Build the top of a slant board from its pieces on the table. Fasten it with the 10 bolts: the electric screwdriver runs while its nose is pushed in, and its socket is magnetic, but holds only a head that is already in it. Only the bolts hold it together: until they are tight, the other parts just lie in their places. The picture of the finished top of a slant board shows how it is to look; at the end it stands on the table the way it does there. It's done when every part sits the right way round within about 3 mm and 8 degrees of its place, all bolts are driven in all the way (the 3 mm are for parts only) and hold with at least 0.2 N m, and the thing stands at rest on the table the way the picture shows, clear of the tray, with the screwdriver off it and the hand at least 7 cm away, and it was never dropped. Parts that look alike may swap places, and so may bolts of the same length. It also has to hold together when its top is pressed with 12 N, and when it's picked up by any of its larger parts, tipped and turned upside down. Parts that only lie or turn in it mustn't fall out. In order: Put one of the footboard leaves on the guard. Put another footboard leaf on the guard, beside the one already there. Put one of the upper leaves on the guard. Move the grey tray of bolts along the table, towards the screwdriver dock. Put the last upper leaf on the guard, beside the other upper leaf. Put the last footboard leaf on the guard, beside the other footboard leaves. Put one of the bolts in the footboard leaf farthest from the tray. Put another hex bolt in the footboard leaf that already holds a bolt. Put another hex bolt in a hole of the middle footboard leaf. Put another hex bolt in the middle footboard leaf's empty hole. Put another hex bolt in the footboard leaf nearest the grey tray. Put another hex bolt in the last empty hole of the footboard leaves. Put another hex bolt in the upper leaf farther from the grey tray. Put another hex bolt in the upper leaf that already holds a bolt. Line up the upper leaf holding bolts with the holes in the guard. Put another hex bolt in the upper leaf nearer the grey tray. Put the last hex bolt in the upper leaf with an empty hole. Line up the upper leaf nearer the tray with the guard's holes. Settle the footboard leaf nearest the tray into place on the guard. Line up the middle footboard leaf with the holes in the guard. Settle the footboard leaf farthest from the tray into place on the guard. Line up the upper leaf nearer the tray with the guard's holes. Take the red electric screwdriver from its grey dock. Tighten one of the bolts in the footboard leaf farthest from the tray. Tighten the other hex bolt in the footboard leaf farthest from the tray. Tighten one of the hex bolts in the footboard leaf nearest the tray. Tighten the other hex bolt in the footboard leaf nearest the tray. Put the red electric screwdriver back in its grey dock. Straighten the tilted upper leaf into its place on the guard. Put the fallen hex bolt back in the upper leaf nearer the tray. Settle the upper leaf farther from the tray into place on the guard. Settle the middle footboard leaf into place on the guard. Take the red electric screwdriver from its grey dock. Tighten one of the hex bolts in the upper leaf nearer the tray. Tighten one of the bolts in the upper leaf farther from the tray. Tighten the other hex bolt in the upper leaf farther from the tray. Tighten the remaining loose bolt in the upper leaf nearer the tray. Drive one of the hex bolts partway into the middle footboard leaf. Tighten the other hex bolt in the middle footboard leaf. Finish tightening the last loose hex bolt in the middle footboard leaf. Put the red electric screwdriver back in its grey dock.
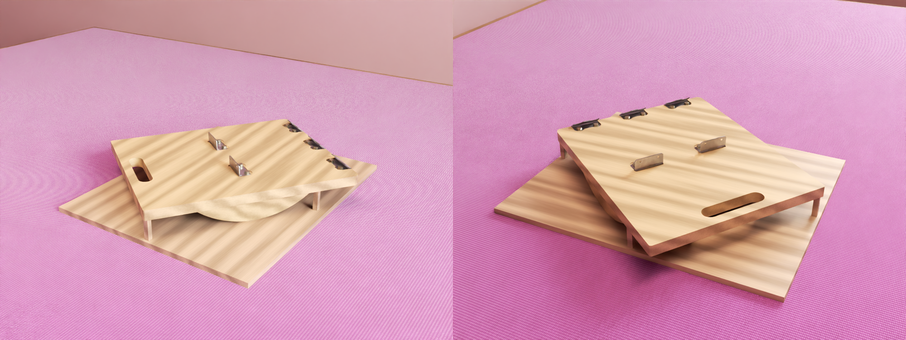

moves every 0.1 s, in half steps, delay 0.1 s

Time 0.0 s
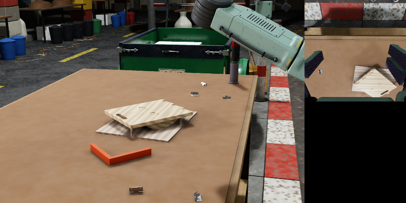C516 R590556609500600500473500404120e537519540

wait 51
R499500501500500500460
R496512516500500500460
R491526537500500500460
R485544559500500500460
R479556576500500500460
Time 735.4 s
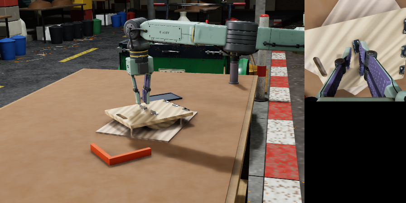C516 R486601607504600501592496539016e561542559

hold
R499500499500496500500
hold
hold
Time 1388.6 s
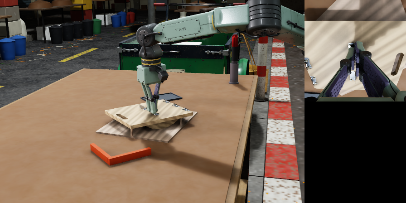C516 R496604590502600503414504449000e574526547

hold
hold
hold
hold
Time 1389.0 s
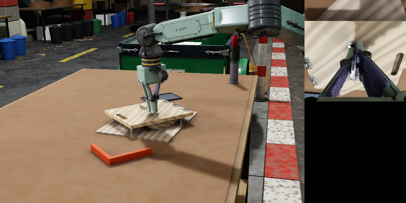C516 R496604590502600503414504449000e574526547

hold
hold
hold
hold
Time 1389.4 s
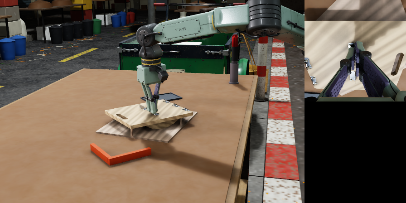C516 R496604590502600503414504449000e574526547

hold
hold
hold
hold
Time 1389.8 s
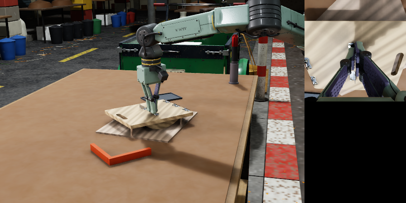C516 R496604590502600503414504449000e574526547

hold
hold
hold
hold
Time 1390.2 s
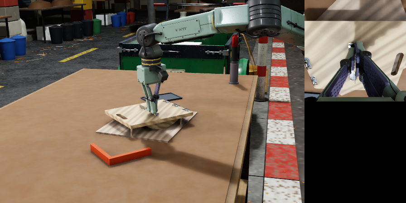C516 R496604590502600503414504449000e574526547

hold
hold
hold
hold
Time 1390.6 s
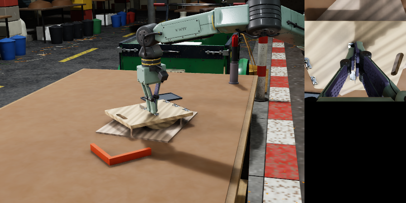C516 R496604590502600503414504449000e574526547

hold
hold
hold
hold
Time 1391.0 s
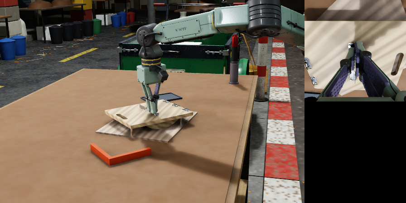C516 R496604590502600503414504449000e574526547

hold
hold
hold
R500502500500500503500
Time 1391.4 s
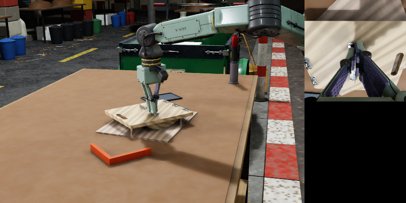C516 R496604590502600503414504449000e574526547

R500504500499500504500
hold
R499502499
hold
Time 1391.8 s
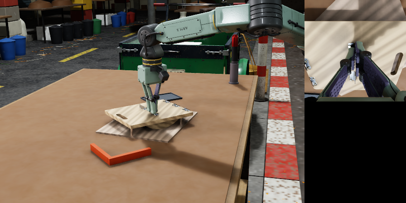C516 R496604590500600503414502449000e574526546

hold
hold
hold
hold
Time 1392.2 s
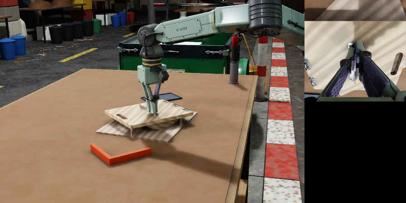C516 R496604590500600503414502449000e574526546

hold
hold
hold
hold
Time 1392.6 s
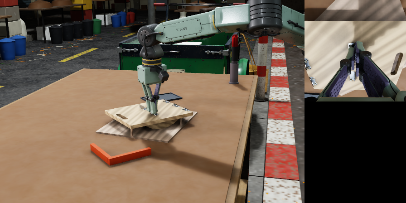C516 R496604590500600503414502449000e574526546

hold
hold
hold
hold
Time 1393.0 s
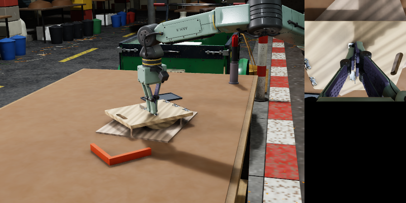C516 R496604590500600503414502449000e574526546

hold
hold
hold
hold
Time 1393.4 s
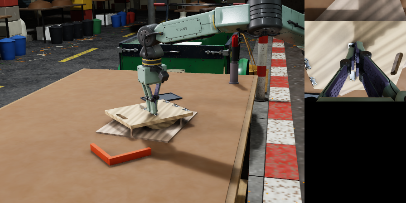C516 R496604590500600503414502449000e574526546

hold
hold
hold
hold
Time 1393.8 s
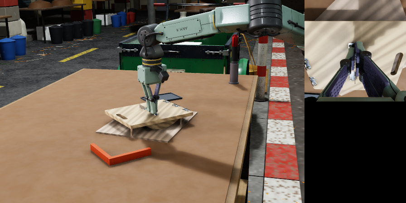C516 R496604590500600503414502449000e574526546

hold
hold
hold
hold
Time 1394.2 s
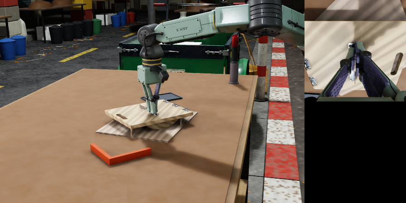C516 R496604590500600503414502449000e574526546

hold
hold
hold
hold
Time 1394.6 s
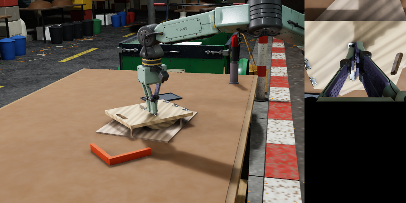C516 R496604590500600503414502449000e574526546

hold
hold
hold
hold
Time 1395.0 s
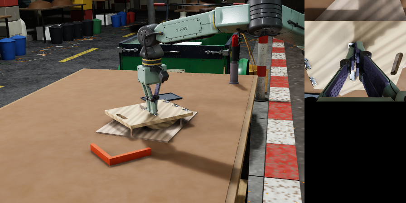C516 R496604590500600503414502449000e574526546

hold
hold
hold
hold
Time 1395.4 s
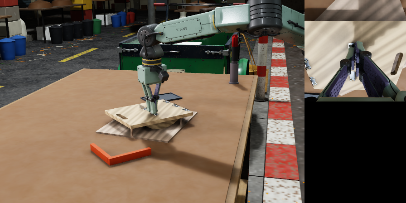C516 R496604590500600503414502449000e574526546

hold
hold
hold
hold
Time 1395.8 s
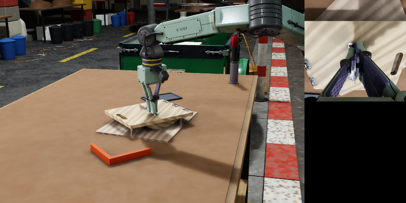C516 R496604590500600503414502449000e574526546

hold
hold
hold
hold
